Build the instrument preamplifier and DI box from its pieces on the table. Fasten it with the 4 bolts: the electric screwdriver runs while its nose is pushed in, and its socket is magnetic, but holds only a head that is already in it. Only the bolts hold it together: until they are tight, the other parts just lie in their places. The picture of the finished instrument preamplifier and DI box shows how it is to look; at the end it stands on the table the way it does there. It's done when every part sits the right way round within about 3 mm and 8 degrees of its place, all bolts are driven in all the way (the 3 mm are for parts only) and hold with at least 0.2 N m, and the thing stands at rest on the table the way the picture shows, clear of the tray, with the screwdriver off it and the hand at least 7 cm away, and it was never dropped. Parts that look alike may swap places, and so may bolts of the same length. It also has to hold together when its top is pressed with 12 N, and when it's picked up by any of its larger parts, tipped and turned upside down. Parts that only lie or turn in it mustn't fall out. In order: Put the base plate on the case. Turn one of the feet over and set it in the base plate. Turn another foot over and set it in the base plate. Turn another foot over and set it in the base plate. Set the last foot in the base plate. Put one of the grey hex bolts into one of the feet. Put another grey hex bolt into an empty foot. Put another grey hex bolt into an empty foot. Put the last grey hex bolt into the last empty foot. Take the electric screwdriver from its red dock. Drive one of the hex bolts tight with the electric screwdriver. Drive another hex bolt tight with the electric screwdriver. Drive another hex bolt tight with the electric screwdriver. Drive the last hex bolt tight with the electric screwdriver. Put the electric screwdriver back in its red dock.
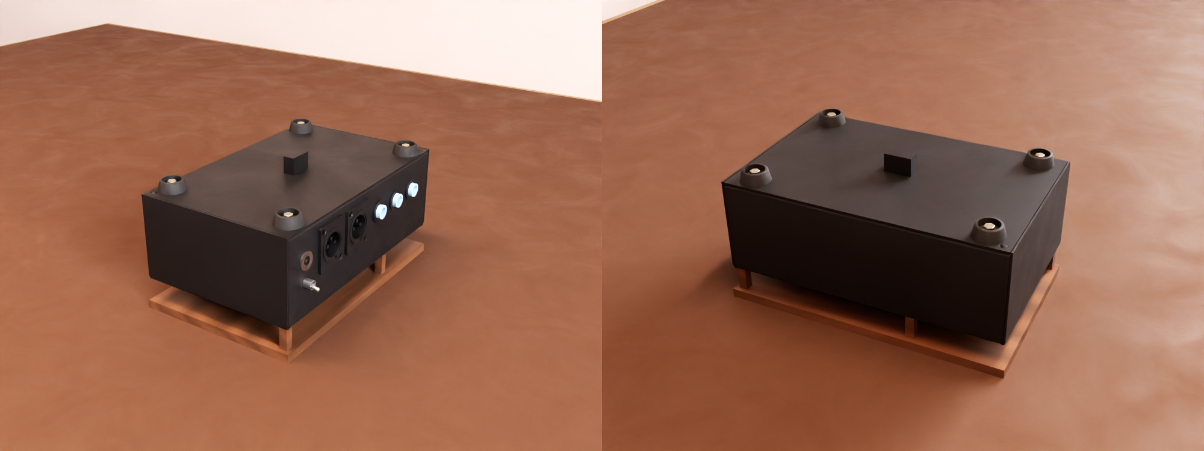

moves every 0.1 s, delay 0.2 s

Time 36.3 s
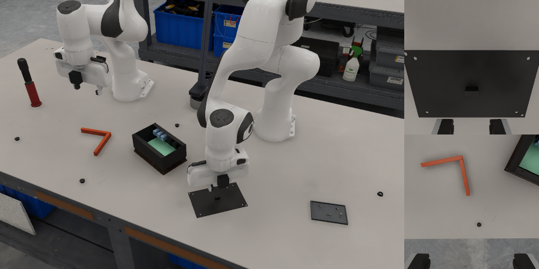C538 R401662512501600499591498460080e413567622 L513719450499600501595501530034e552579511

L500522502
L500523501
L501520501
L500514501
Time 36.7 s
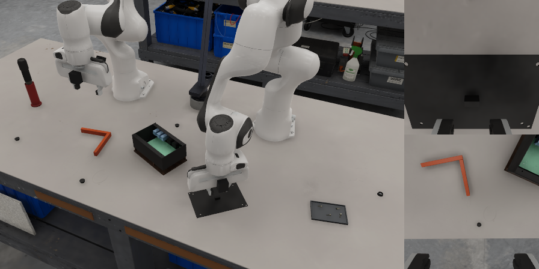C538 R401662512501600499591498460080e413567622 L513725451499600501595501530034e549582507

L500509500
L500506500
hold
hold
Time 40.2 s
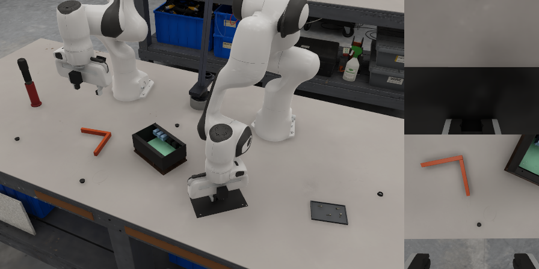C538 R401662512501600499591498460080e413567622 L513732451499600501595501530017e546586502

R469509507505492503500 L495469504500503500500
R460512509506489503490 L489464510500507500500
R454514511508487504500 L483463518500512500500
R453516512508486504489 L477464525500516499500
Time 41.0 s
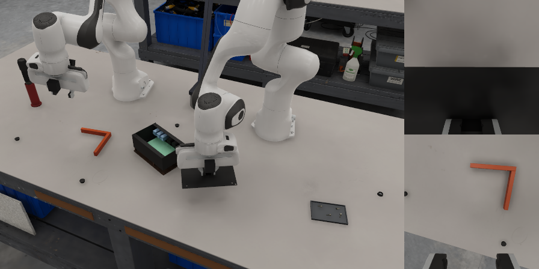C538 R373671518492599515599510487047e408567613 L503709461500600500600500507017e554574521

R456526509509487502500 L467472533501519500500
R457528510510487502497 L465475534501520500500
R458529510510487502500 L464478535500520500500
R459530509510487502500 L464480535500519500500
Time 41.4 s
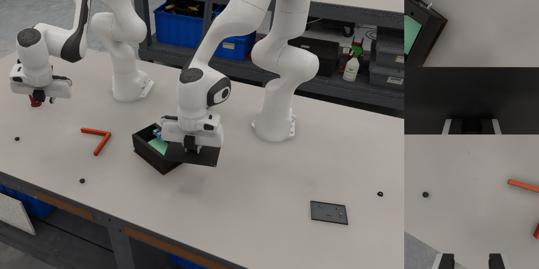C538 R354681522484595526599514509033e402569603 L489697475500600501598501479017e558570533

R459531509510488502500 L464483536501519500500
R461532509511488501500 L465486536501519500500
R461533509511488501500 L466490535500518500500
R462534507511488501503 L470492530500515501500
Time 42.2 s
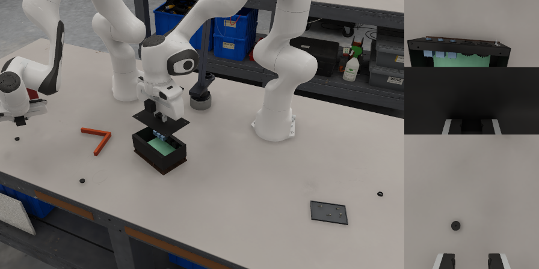C538 R319707530469583546588506547033e384583578 L461685503500600501574500433017e555570539

R484522504505495500500 L496499504
R492516501502497501500 L497499502501501500500
R496512500501498501500
R499508499
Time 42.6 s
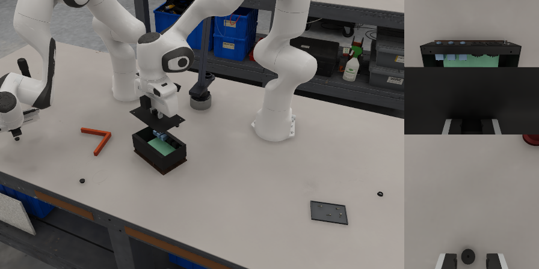C538 R309720532464577553582499557028e377593570 L458685506501600501570500429017e553570539

R500506499 L500500500
hold
hold
hold
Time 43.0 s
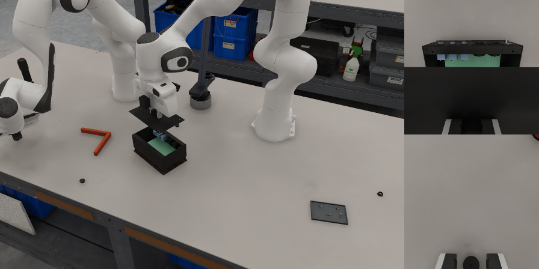C538 R308724532463576553581499559028e376595567 L458684506501600502570501428017e553570539

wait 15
L500501500
L500508500
L501517500
L501527500499500500500
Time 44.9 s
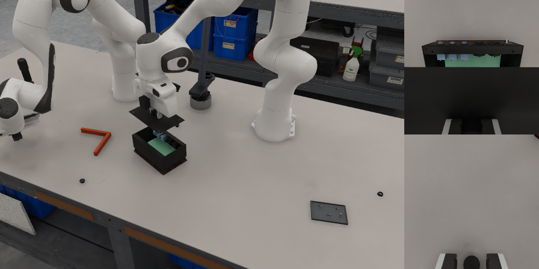C538 R308724532463576553581499559028e376595567 L458685506500600502570501428017e553570539

L500533500
L500537500
L500536500
L500530500
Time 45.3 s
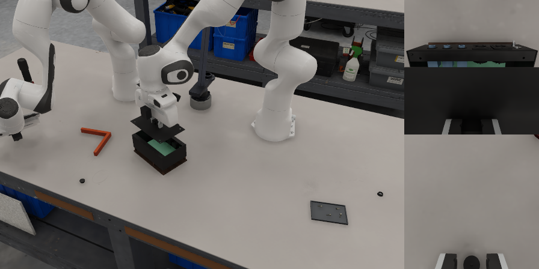C538 R308724532463576553581499559028e376595567 L458697506501600501570500429017e548573534

L500522500
L500515500
L501511500
L500506499
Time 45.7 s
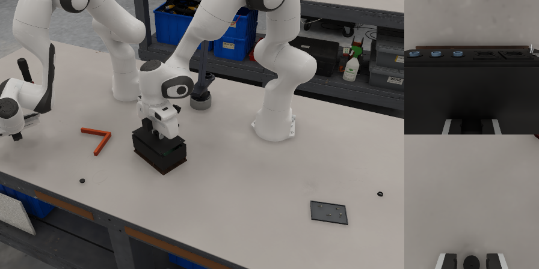C538 R308724532463576553581499559028e376595567 L458709506501600501570500428017e540577527

L500504500
hold
hold
hold
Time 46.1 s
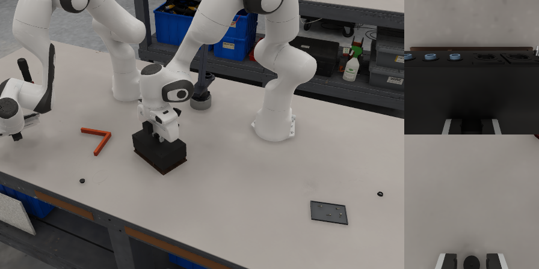C538 R308724532463576553581499559028e376595567 L458712506500600501570500429017e538578526

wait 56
R501501500
R502505499
R502510497
R502513497
R501512498
R500509499
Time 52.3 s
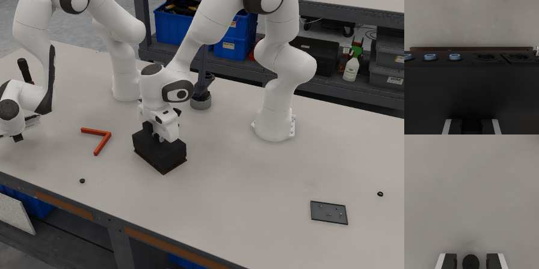C538 R309726532463576553581499559028e376597566 L458712506500600501570500429017e538578526

R500506500
hold
R500501500
R500501500500500500472
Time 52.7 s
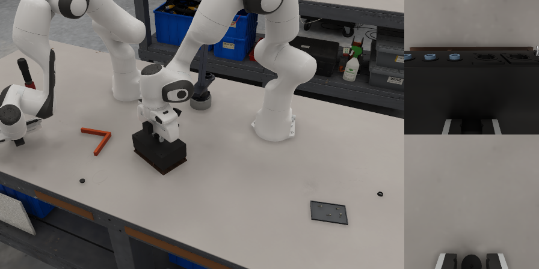C538 R309730531463576553581499559028e375599564 L458712506500600501570500429017e538578526

hold
hold
hold
hold
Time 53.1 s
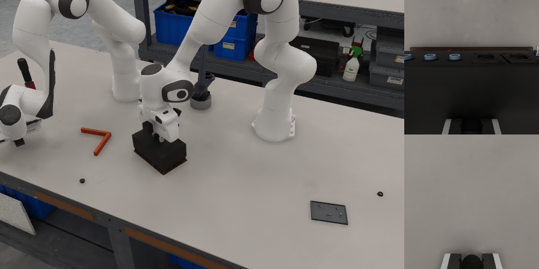C538 R309730531462576553581499559018e375599564 L458712506500600501570500429017e538578526

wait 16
L500501500500500500517
hold
hold
hold
R500499501 L500499500
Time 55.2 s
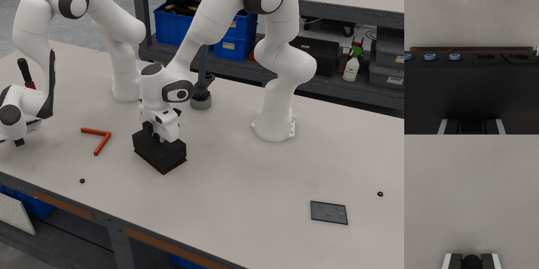C538 R309730531462576553581499559017e375599564 L458712506500600501570500429031e538579526

R501493501 L500492500
R502484500500500499500 L500483500501498500500
R511474497500502494500 L499472499505493502500
R523470496501504487500 L499465498510487504503
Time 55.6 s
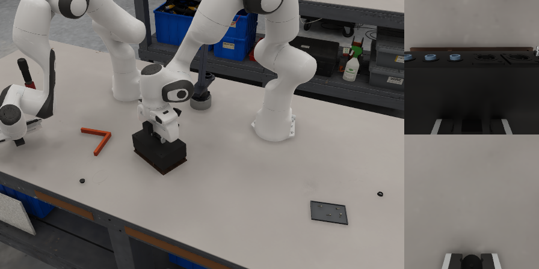C538 R309729532463576553581499559017e375599565 L458711506500600501570500429034e539578526

R535468494502505481500 L498462497513482505500
R543469494503506477500 L497464497515479505495
R547469494503507475500 L497466496516478505500
R548470494502508474500 L496466496517478505494
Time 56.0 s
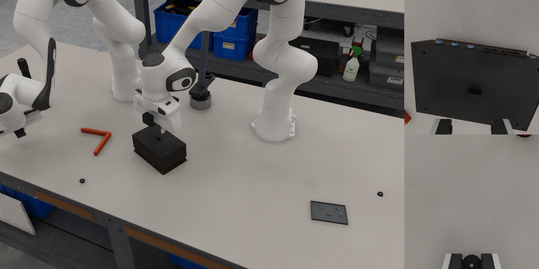C538 R317718530477580555582485556017e378591571 L458697505494599512581512442037e547573531

R548470493502508473500 L496466496518478504500
R548471492501508473500 L495465496518479503500
R550472492500508473500 L496465495519480502500
R550472492499508473500 L496466495520481501500
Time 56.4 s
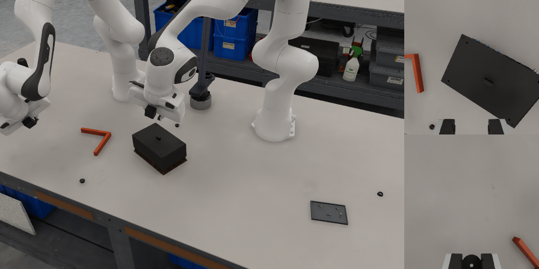C538 R337705528512580558575454547017e380586576 L456683504480593531593528476031e554570536

R550473492498509474500 L496466494521481500500
R549473492498509474500 L495466494522482499500
R550474491497509474500 L495466493522483499500
R550475490496510474500 L495470494522484498500
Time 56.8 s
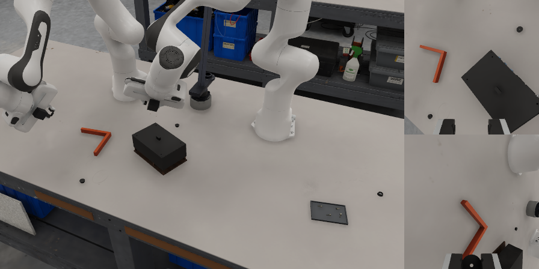C538 R358694525547570554558430541017e381584579 L455669502466581548594532512031e558569539

R550476490495511474500 L492482500517488498500
R550477491495511474500 L490495505511493499500
R551478491494511475500 L492503508506497500500
R551479490494512476500 L495504506
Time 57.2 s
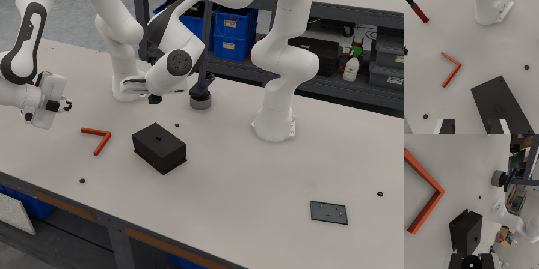C538 R379684521575551542535415539017e381582582 L452657501456567560589522541031e559569538

R552481490493513477500 L497504504
R553482490493514477500 L498503503
R553483491493514477500
R553484491493515478500 L500501501
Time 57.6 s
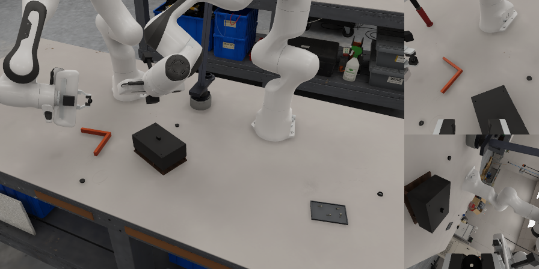C538 R401675517594524526511411544017e383580584 L450659504454564562587520544031e558569536

R552486491493516478500
R552487491493516479500
R549489491493516480500
R546490492494515482500
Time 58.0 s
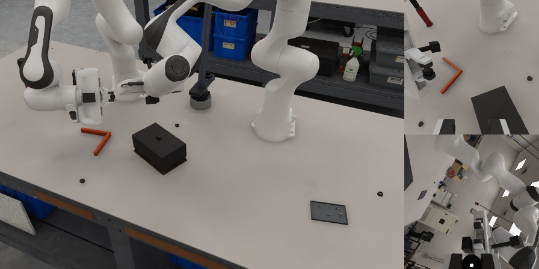C538 R424669513600495505493416553017e387578585 L450659504454564562587520544031e558569536

R535493494496512486500
R525495496497509490500
R516497497498507494500
R512498498499504496500
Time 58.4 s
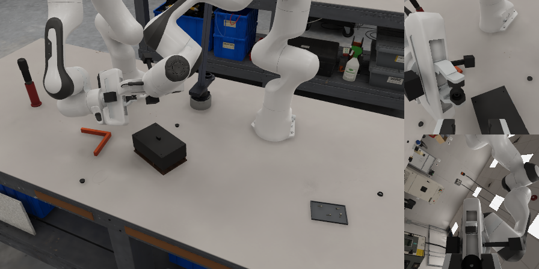C538 R443664510594470487484424563017e389579581 L450659504454564562587520544031e558569536

R506499499499502497500
R504499500499501498500
R502499500500501499500
hold
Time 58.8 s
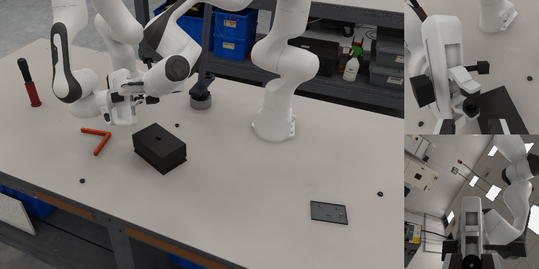C538 R448663509591463482483427566017e389580580 L450659504454564562587520544031e558569536

hold
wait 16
L498503503501500499500
L496506507501501499500
L495508508
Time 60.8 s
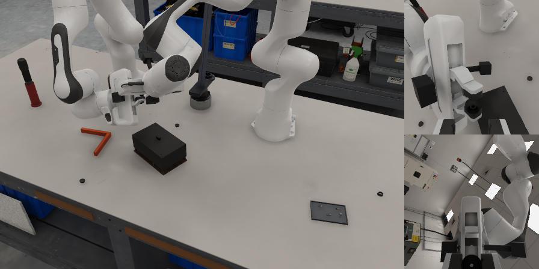C538 R449663509591462481483427566017e390580580 L450659504454564562587520544031e558569536

L496506507
L497505505
L498503503
L499502501
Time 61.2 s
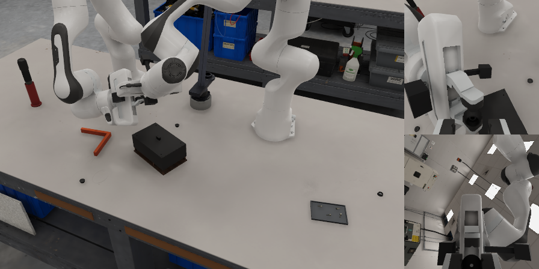C538 R449663509591462481483427566017e390580580 L448662507455563563588519544031e556570535

hold
hold
L500500500500500500469
hold
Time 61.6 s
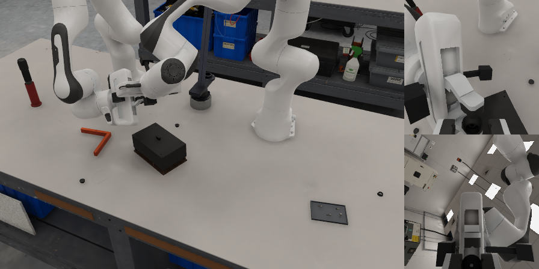C538 R449663509591462481483427566017e390580580 L447663508455564563588519544031e556570535

hold
hold
hold
hold
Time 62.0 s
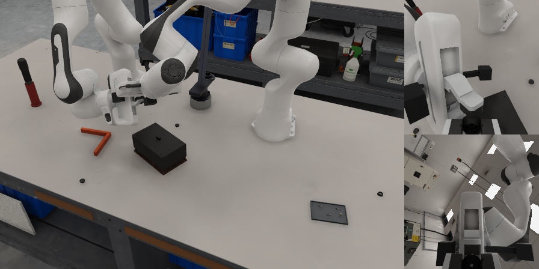C538 R449663509591462481483427566017e390580580 L447663508455564563588519544017e556570535

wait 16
R501500500500500500515
R501500500500500500512
hold
hold
R498501500
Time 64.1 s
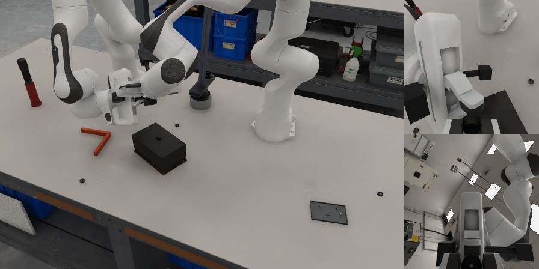C538 R449663509591462481483427566028e390580580 L447663508455564563588519544016e556570535

R492503501
R487506504500500502500
R489511512500498510500
R496515518500496518500
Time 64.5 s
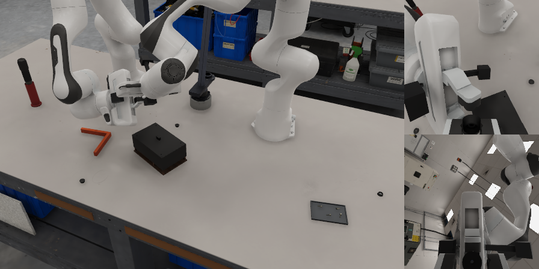C538 R447664510591462481483427566029e389580579 L447663508455564563588519544016e556570535

R506516520500494523500
R513515521501493526500
R516515520500493527500
R516516519500493527500
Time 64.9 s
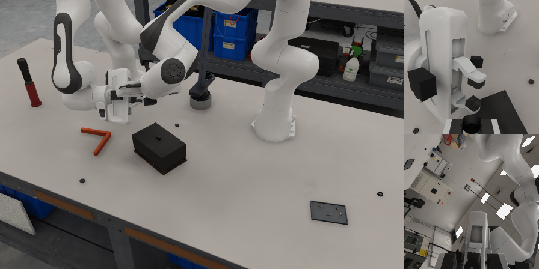C538 R446670517598487487499424565029e394576586 L447663508455563563588519544016e556570535

R514517519500493527500
R513517519500493527500
R513518518501492527500
R513519518501492526503
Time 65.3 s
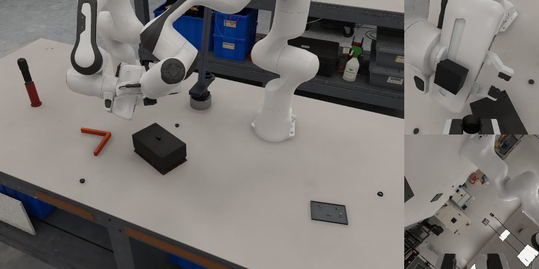C538 R452677525597526497521428566029e408570600 L447663508455563563588519544016e556570535

R512519517500492526500
R511520518501492526500
R511520517501491527500
R510521516501491526503
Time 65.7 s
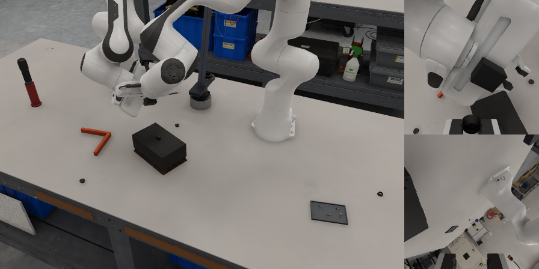C538 R457685532580559507539439569029e419568611 L447663508455563563588519544016e556570535

R510521515501491526503
R509521516502491526496
R509521516502491526500e508502496
R508522515502491526500
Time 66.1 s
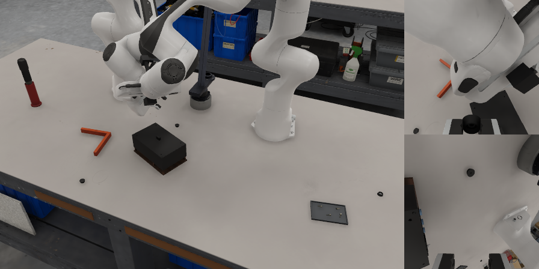C538 R461693539551584517550455574033e424569616 L447663508455564563588519544016e556570535

R507521514502491525500
R507520513502491524500 L501499500
R506517512502491522500 L503497497
R506515510502492519500 L504494494
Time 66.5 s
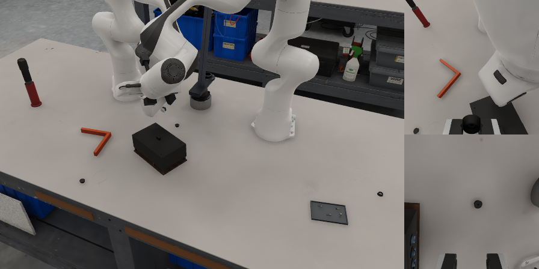C538 R464702545514596525554472579028e425569611 L447663508455564563588519544016e556570535

R505515509502493518500e477512450 L507496489498500498500
R505518510503492521500 L511507482493500494500
R506520511504491524500 L515520477487500490500
R506522511503491525500 L516534477482501487500
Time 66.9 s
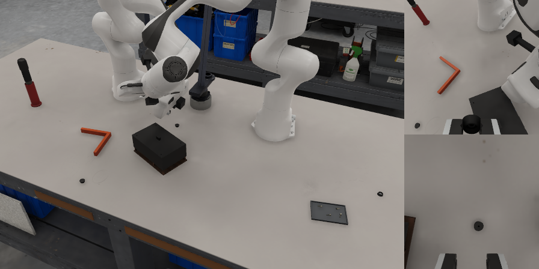C538 R467708550483595528552484584028e416572592 L450661504457566561588518543016e557570536

R506522511503491524500 L515542478479500486500
R505520509503492519500 L513547480478500485500
R503516506502494513500 L512548482477500485500
R502511504500497507500 L511548484477500485500
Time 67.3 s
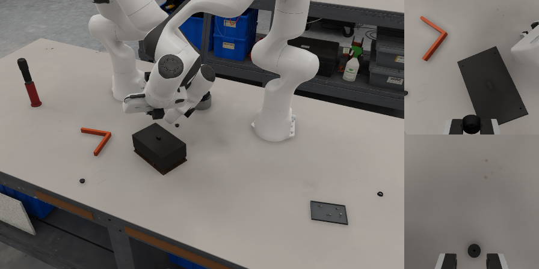C538 R470718554449581529544496589028e421584571 L457676494471586542591511540016e555570533

R501508502 L510546485478500486500
R500506500 L508541488481501488500
R500504500 L507535491485501491500
L505527495490500494500
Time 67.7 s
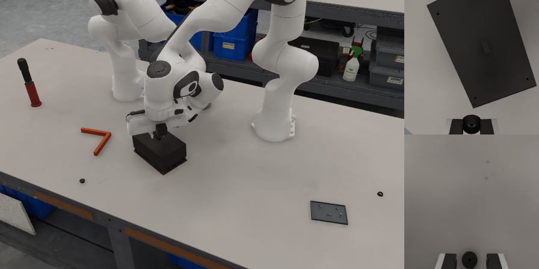C538 R470722556441576527541500591028e427591564 L461695487491599514593503537016e549574528

L503520498494500497500
L500512499
L500508500
L500505500
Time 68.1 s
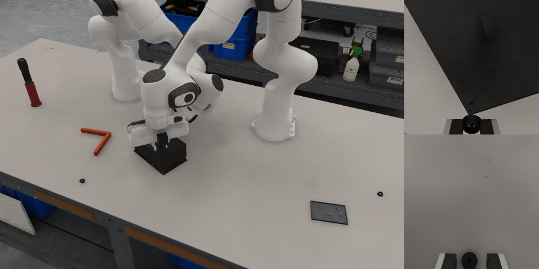C538 R470723556441576527541499591028e427592564 L463706485499600501593501536016e543577523

L500504501
hold
L500501500
hold
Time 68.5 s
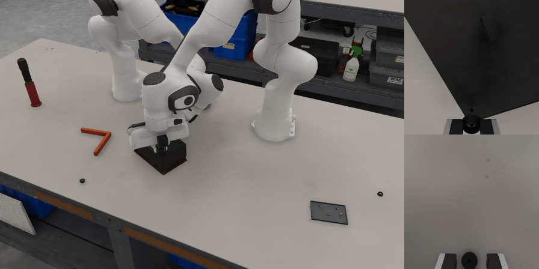C538 R470723556441576527541499591028e427592564 L463708485499600501593501536016e541578522

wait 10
L500500500500500499500
hold
L500503500
L500507500
L500508500
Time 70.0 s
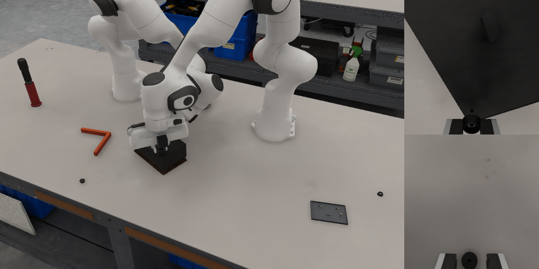C538 R470723556441576527541499591028e427592564 L463708485500600501593500536016e541578522

L500506500
L500504500
L500504500
hold
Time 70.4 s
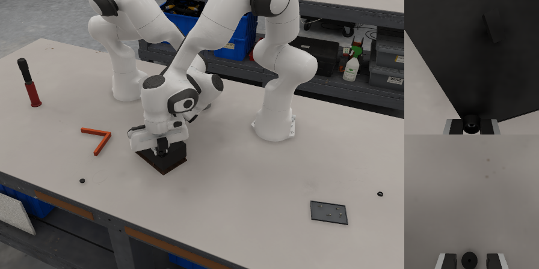C538 R470723556441576527541499591028e427592564 L463710485500600501593500536016e539579521

hold
hold
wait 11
R500504499
R500510498
